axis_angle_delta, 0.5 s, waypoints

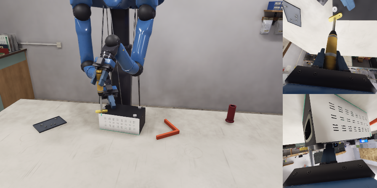R 534 89 114, 78 45 -44, -50 87 0, 0. L 594 31 264, 60 -22 -77, 34 94 0, 34. Base. Camera 1505 342 609, -91 -10 -39, -11 99 1

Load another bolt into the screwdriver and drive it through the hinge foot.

right position: 0.0 -0.1 -0.8; rotation: -0.50 0.87 -0.06 1.2; gripper: 0.0
left position: 0.1 -0.1 -0.3; rotation: 0.47 0.08 -0.88 1.0; gripper: 2.4
base: 0.0 0.0 0.0
